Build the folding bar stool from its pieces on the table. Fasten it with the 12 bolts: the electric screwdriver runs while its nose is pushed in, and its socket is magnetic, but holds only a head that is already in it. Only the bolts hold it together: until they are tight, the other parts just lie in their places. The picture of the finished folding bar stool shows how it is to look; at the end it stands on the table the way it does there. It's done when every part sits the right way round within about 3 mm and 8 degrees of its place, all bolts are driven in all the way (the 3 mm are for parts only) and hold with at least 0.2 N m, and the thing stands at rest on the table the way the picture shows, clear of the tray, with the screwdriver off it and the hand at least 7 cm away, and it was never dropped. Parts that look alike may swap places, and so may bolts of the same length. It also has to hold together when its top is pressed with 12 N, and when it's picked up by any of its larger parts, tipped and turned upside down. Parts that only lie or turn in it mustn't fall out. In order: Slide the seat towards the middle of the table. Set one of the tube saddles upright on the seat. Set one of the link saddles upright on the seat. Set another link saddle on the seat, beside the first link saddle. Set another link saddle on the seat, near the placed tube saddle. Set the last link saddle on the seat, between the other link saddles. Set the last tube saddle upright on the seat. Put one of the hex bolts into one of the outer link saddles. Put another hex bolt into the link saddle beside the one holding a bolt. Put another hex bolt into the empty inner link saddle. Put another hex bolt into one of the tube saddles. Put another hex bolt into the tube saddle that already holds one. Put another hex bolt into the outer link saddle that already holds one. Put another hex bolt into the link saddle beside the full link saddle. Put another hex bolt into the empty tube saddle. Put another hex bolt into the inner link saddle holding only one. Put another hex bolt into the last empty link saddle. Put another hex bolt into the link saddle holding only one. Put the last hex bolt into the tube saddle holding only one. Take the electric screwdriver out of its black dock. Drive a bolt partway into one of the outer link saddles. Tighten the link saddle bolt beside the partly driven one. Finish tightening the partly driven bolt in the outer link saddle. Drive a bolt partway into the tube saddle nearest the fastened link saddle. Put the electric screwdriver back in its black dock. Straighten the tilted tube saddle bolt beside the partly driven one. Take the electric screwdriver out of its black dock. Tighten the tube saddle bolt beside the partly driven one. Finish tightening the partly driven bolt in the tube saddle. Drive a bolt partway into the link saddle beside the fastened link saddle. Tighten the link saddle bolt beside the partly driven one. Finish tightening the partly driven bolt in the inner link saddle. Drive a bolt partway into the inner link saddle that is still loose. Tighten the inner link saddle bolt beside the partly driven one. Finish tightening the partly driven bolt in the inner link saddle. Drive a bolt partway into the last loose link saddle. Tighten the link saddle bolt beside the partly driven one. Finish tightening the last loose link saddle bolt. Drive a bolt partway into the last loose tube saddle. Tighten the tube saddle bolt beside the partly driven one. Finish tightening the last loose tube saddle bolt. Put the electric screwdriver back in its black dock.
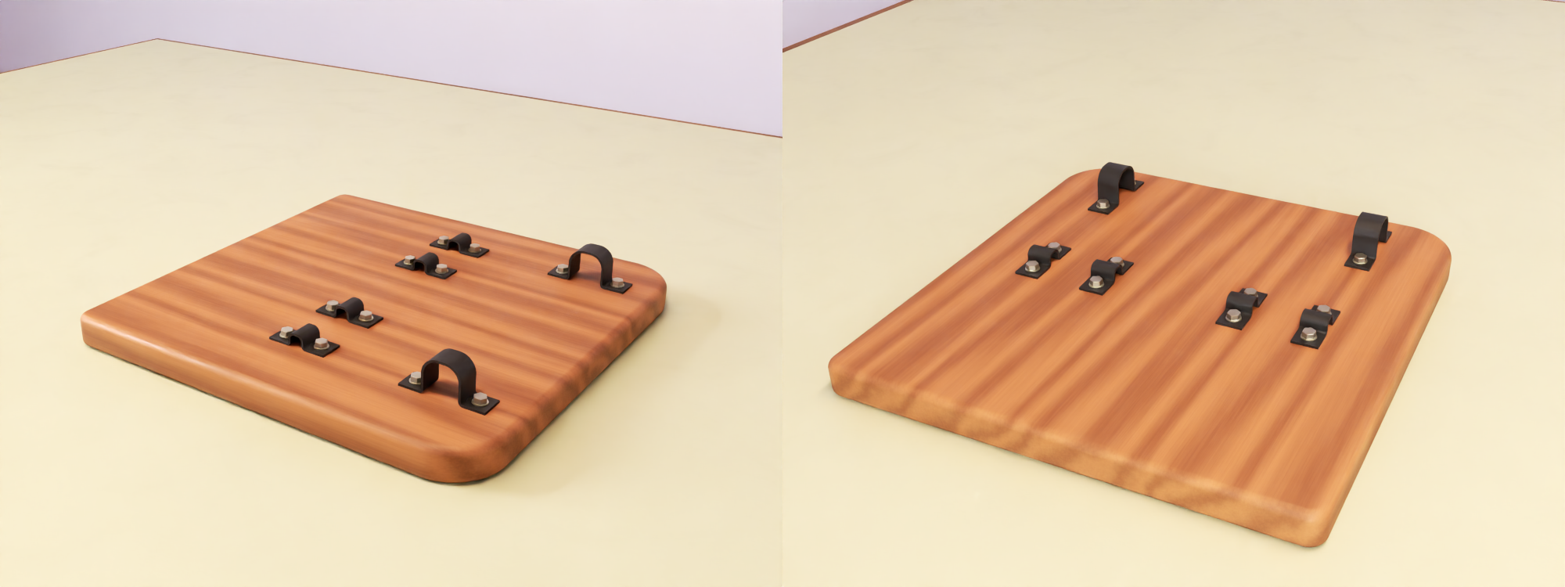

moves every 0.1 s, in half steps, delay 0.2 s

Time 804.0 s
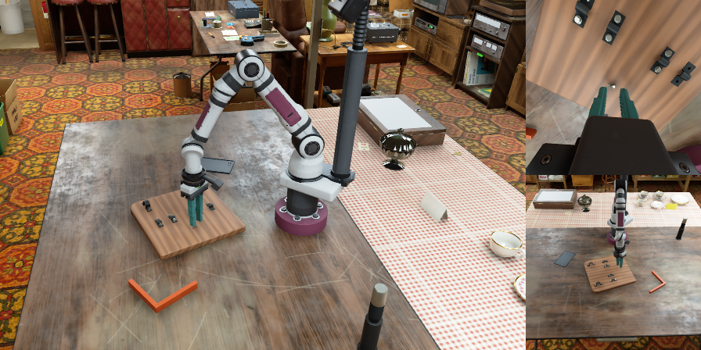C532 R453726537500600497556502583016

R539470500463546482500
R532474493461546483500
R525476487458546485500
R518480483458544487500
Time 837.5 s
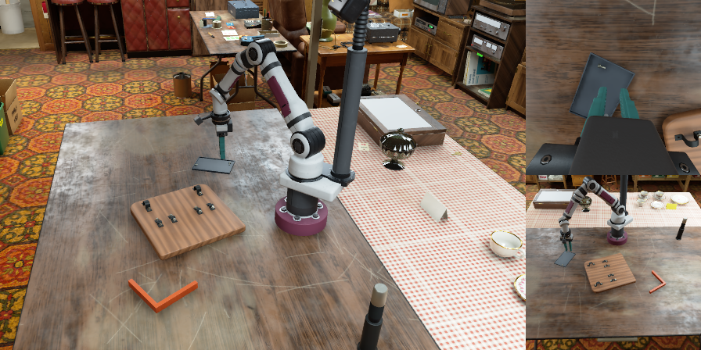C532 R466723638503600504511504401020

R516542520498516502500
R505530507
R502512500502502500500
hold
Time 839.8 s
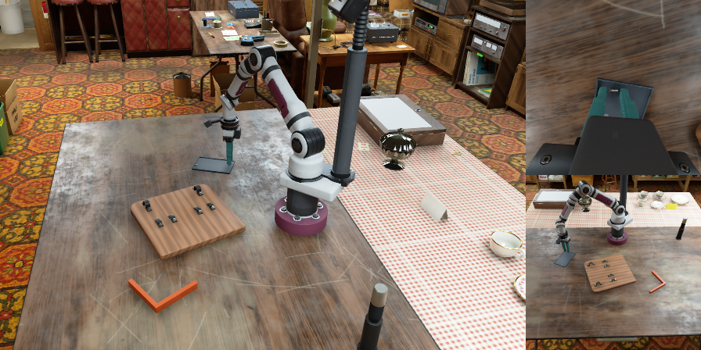C532 R471734644500600500491500400020

R500510500
hold
hold
hold
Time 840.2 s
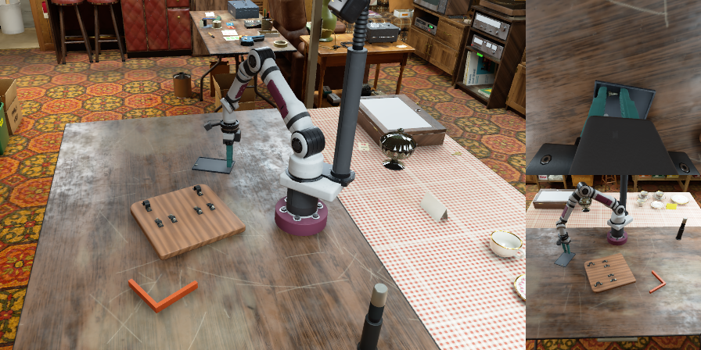C532 R471736644500600500491500400020

hold
R500502500500500500487
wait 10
R500496500
R500488500
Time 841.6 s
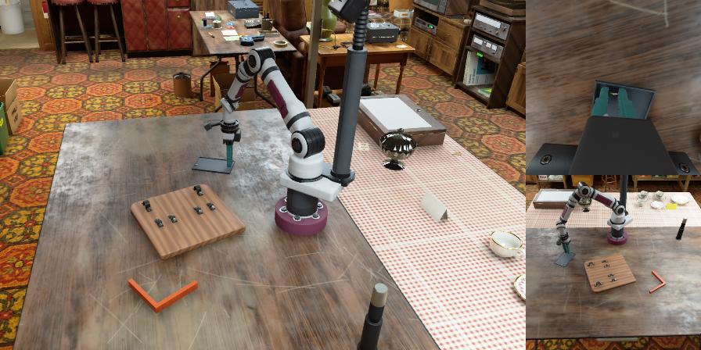C532 R471736644500600500491500400015

R500482502
R500480502
R500486500
hold
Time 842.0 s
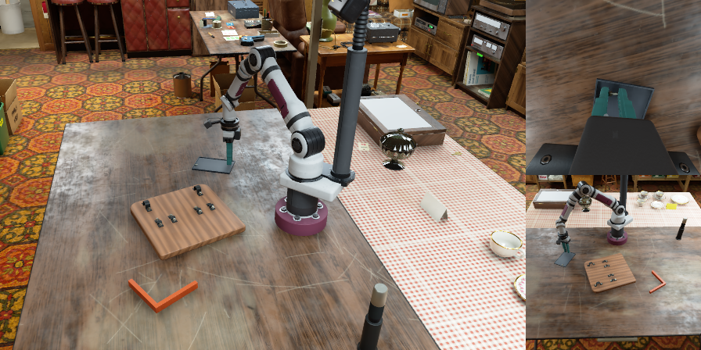C532 R471734644500600500491500400015

hold
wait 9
R500494500
R500482500
R493470494500494500500
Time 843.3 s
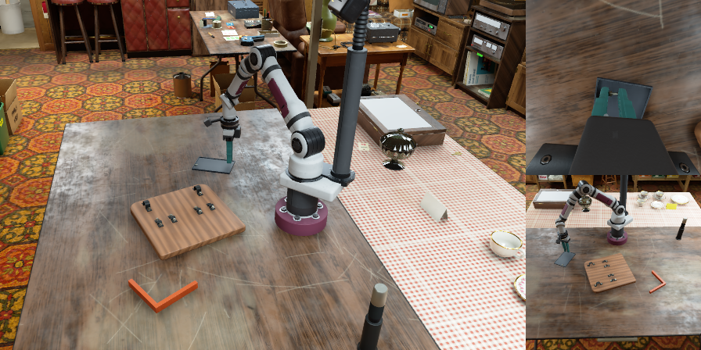C532 R471733644500600500491500400015

R483462484502486500500
R466462466504468501500
R450468448503450503500
R443476434502440502500
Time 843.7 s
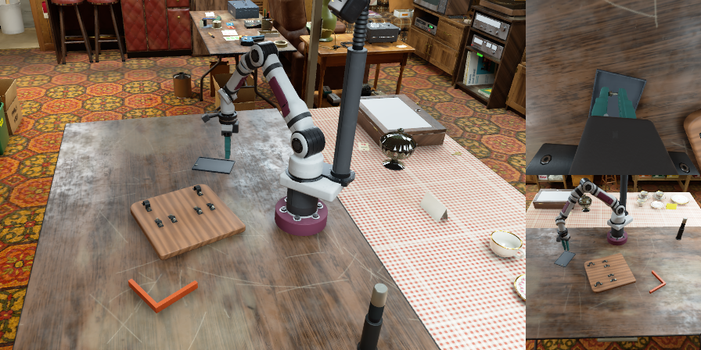C532 R468726642500600501498501400015

R443480424502436502500
R449482417503434503500
R451484414503434503500
R458486411502434502500
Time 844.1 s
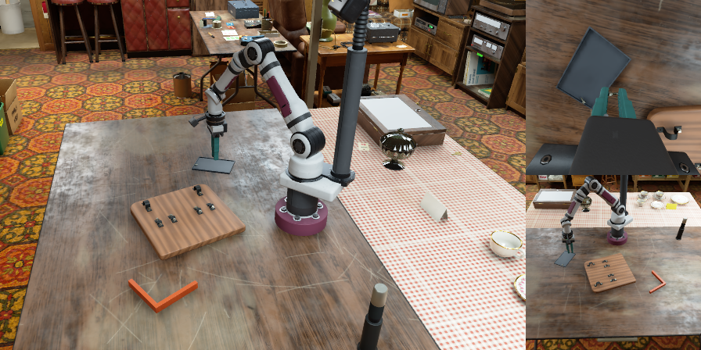C532 R457721627498600504541505409015

R464486410500434502500
R471488408502432502500
R480492405502432500500
R488496405500432500500
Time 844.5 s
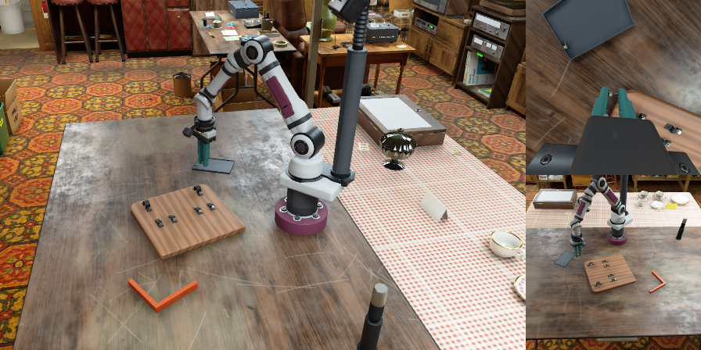C532 R449717608494600506578508438015

R494498407500434498500
R500500406500434498500
R506500409500432498500
R511504410500432498500
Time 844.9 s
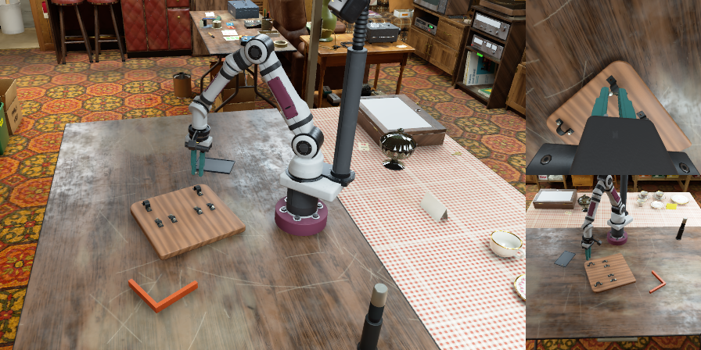C532 R446716588492600505598509482015

R515508411499434496500
R525510413499434496500
R533510417499434496500
R542514421499434494500
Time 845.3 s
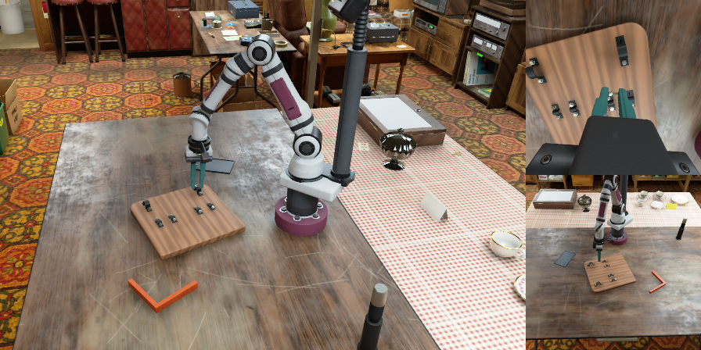C532 R449717570492600503595506530015

R547518426500434492500
R549522433500436492500
R549526443500442492500
R539534461500460492500
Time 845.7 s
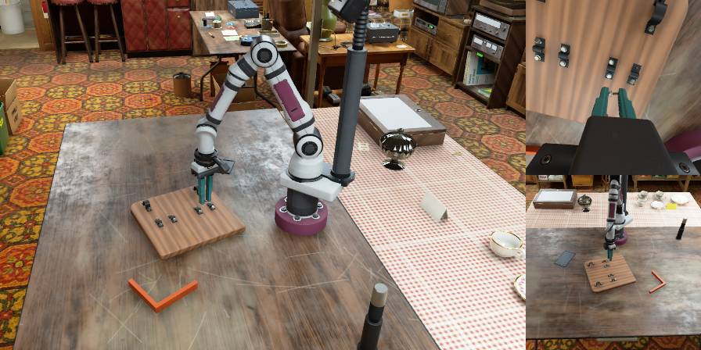C532 R458720554495600502571502571015

R523542480499480494500
R510534494
R502514498
hold
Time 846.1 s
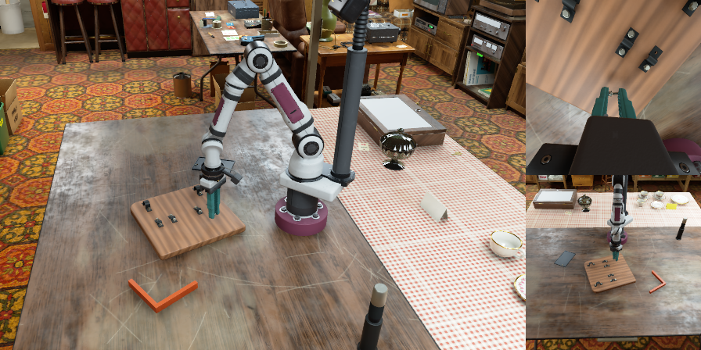C532 R465728547500600501551499586015

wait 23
R500502500
R500512500
R500520500
R500514500
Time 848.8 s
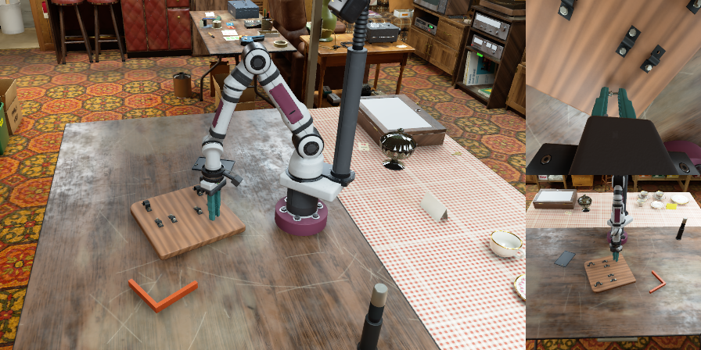C532 R465729547500600501551499586015

hold
R500500500
hold
hold
R500500500500500500515
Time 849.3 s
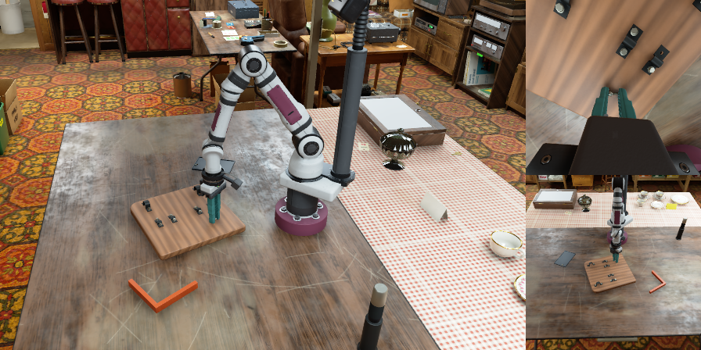C532 R465732547500600501551499586015

R500500500500500500505
hold
hold
hold
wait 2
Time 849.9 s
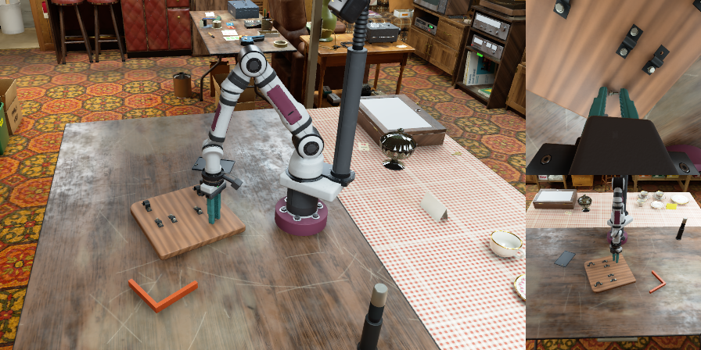C532 R465732547500600501551499586020

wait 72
R500494500
R500486500
R498480498500492498500
R497478495502482492494
R495484493505468487500
R498494491508456481500
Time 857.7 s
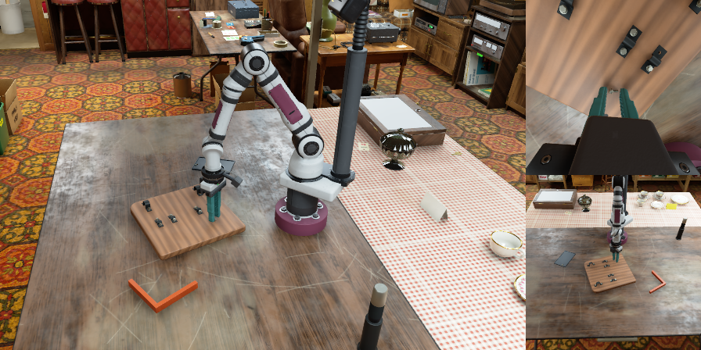C532 R465729546500600501550499587020

R500500492509450475500
R499500496510448474500
R498500500510448472500
R498498502512446472500
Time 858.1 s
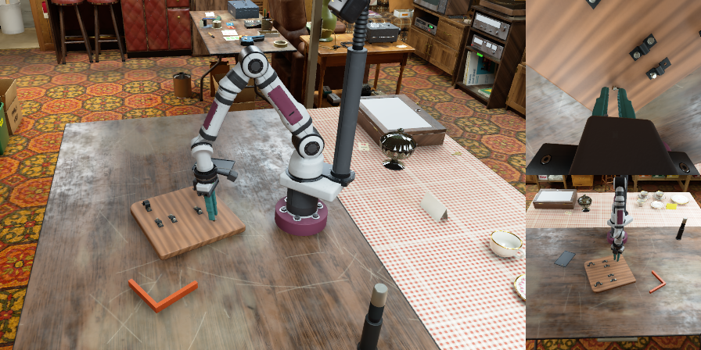C532 R465727545512599508522489597014

R498496502513448470500
R495494503513450468500
R493494503514452466500
R493492503514452464500
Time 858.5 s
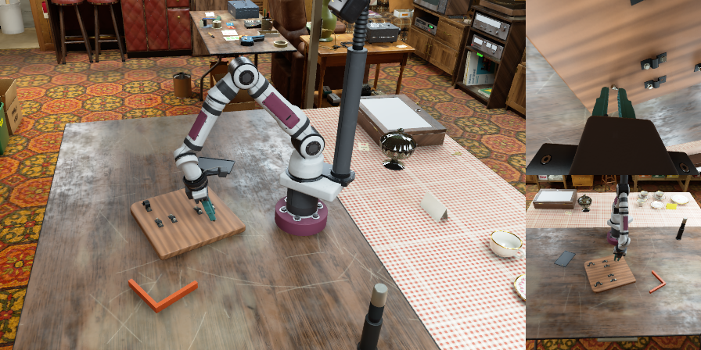C532 R465726545526593524481481596014

R494490501516454465500
R492488498516456463500
R492486492519458461500
R492486488519460459500
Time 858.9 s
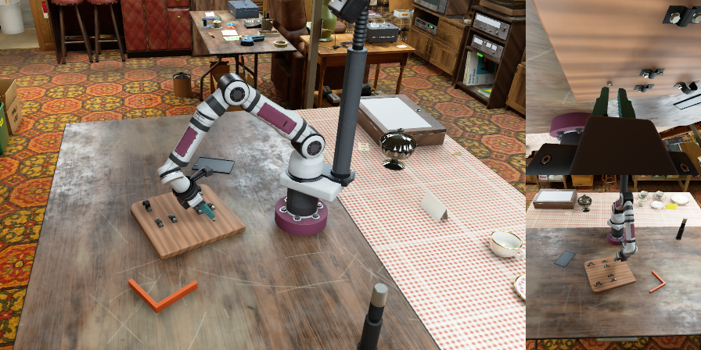C532 R464724546537581545444481581014

R496490481519466459500
R499498477517472461500
R505512489512480474500
R509528504507490487500
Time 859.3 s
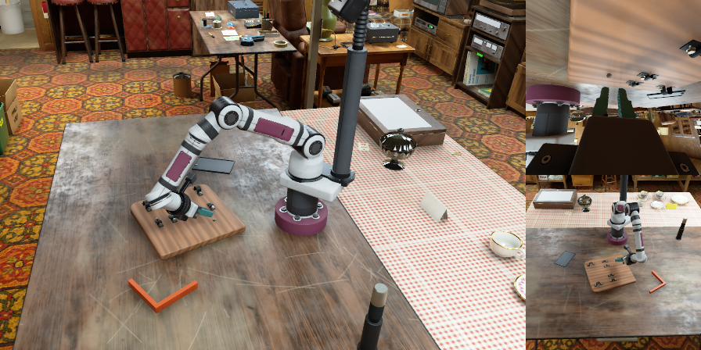C532 R462721544542562566420492559014

R508524508
hold
hold
hold
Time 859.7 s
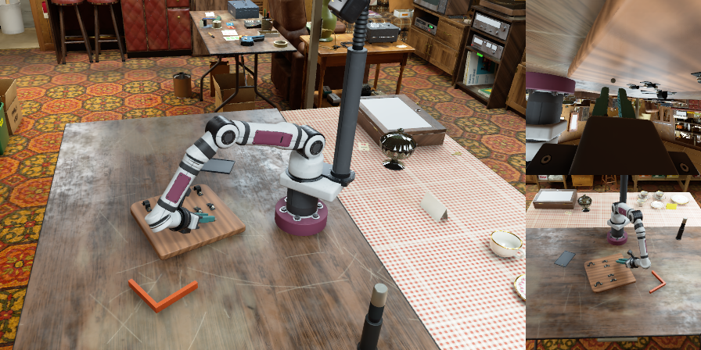C532 R463724543543552574414499551014

hold
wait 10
R503504503
R507508508
R508510510500502500500
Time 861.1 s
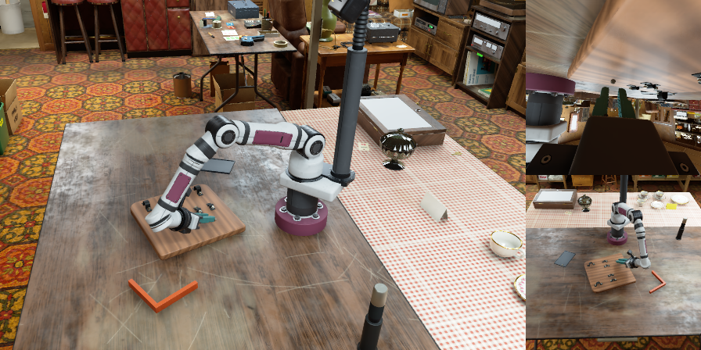C532 R463725543543552573414499551014

R508510512
R510512512
R510512512
R510510512
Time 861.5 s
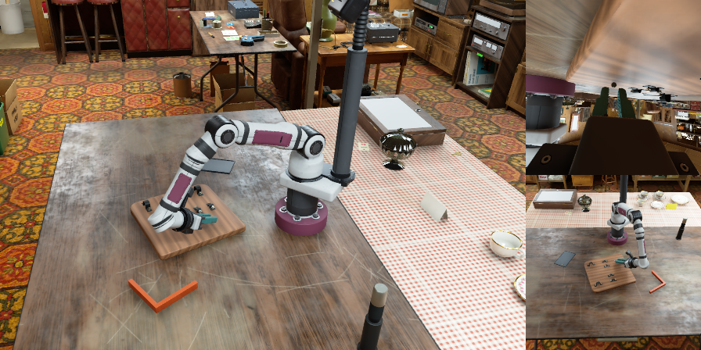C532 R465727545544552573415499552014

R508508512500502500500
R504506509
hold
hold
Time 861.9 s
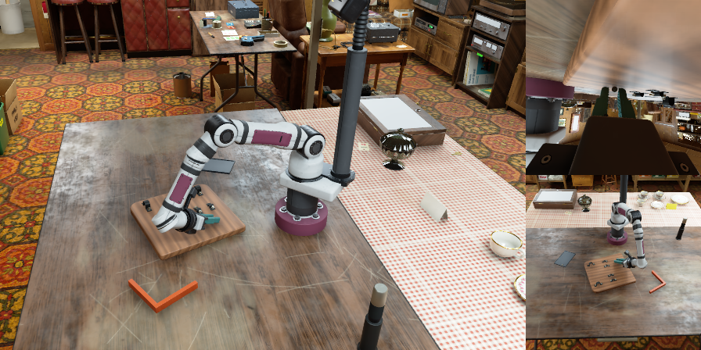C532 R467729548545552573415499553014

hold
hold
hold
R500502500
R498504500500500500486
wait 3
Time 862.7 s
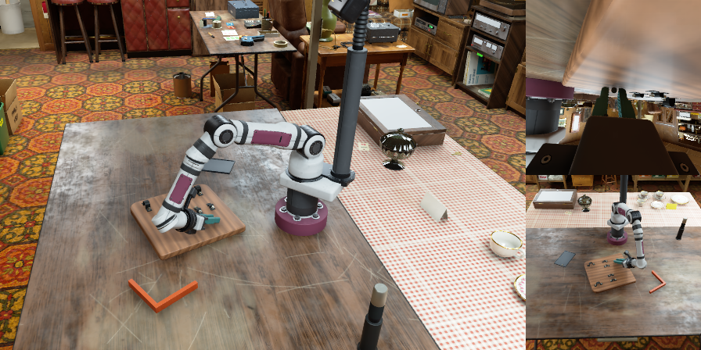C532 R467729548545552573415499553014

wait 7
R500498500
R500492502
R500484502
R500480500
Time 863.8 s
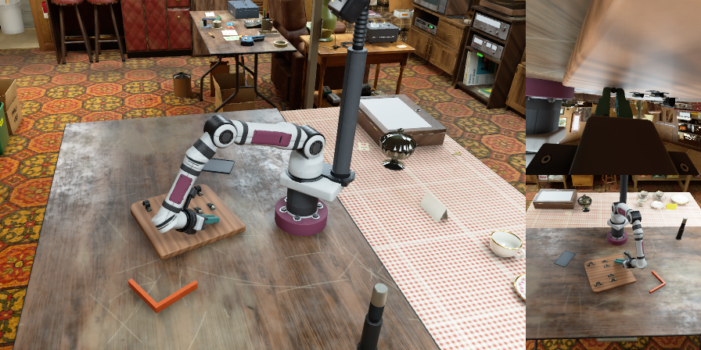C532 R467729548545552573415499553008

R500484500
hold
hold
hold
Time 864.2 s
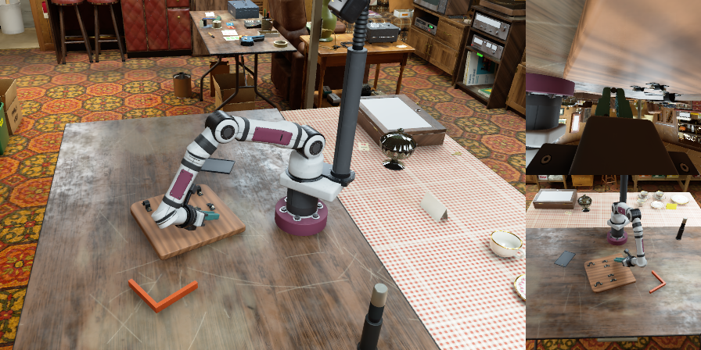C532 R467726548545552573415499553008

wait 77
R500496500
R500486500
R500474502497500497500
R501466506489498494500
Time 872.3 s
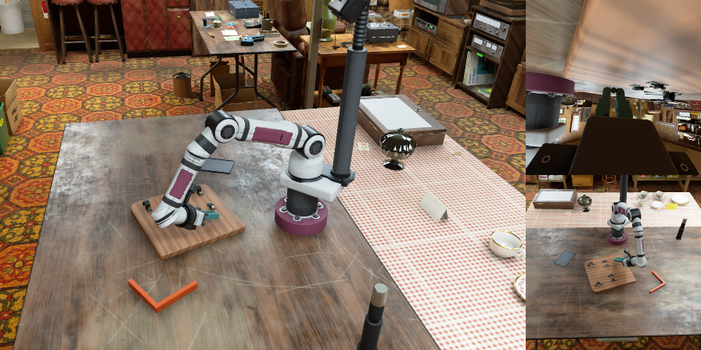C532 R467725548545552573415499553008

R502468511476496487500
R501480515464496478500
R500492518453494473500
R500496518446490476500
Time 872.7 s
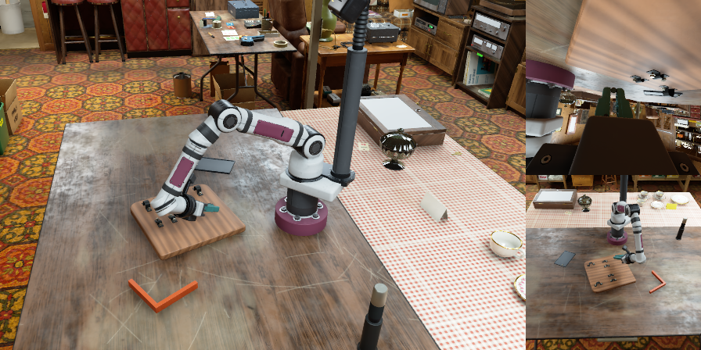C532 R467719550546557568414508551008

R500496516443488481500
R497498516441486487500
R495500515441482491500
R491500514441480497500
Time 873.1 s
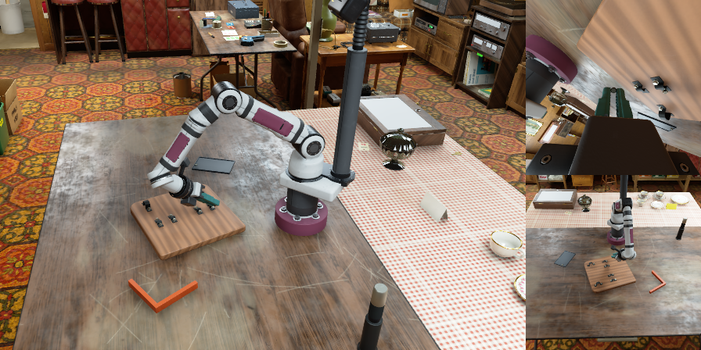C532 R467718553553570547416540536008

R489500514442480502500
R486500517443478508500
R485500521446476515500
R482500525446474521500
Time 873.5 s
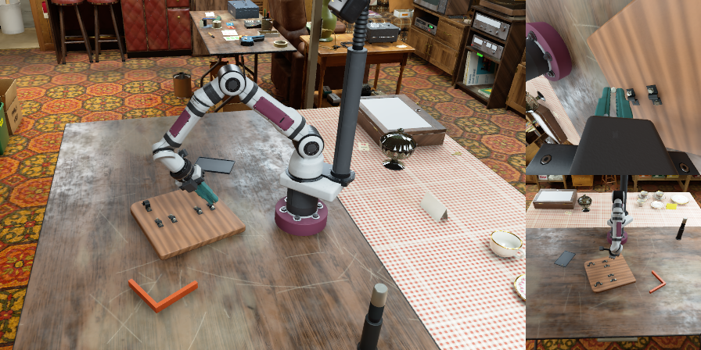C532 R465718557551583521415552503008

R481502529451472526500
R480504535456470531500
R484508537462470533500
R489516541470472532500
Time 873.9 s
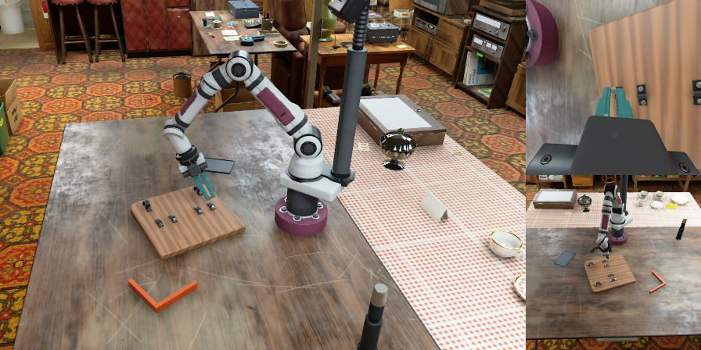C532 R462719562538592494411535469008

R494526536480480526500
R500538520490490516500
R501536506
hold
